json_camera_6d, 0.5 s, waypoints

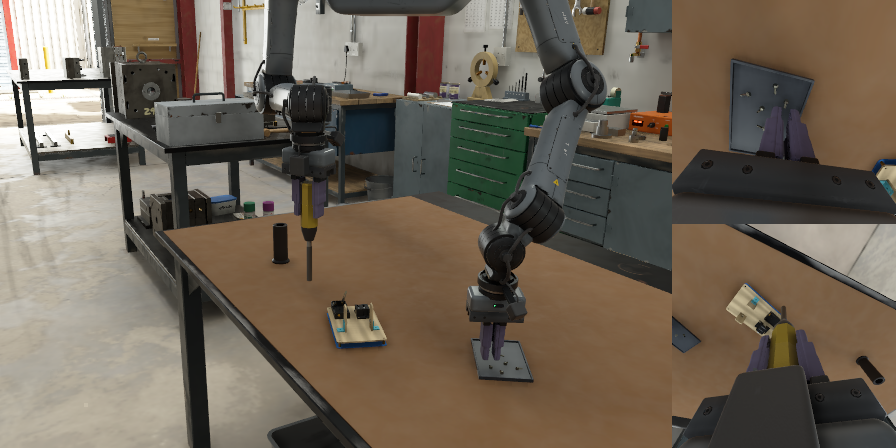R -54 -28 1249, -1 96 29, -89 -14 44, 32. L 285 234 1161, 0 93 36, -100 -2 4, 9. Base. Camera 594, 1 -96 -29
{"right": {"position": [-0.054, -0.028, 1.249], "rotation": [-0.463, 0.258, -0.848, -0.886, -0.142, 0.441], "gripper": 0.032}, "left": {"position": [0.285, 0.234, 1.161], "rotation": [-0.045, 0.360, -0.932, -0.999, -0.017, 0.042], "gripper": 0.009}, "base": [0.000, 0.000, 0.000]}

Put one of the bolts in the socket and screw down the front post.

{"right": {"position": [-0.054, -0.029, 1.249], "rotation": [-0.463, 0.258, -0.848, -0.886, -0.141, 0.441], "gripper": 0.000}, "left": {"position": [0.285, 0.249, 1.169], "rotation": [-0.088, 0.357, -0.930, -0.996, -0.029, 0.083], "gripper": 0.010}, "base": [0.000, 0.000, 0.000]}
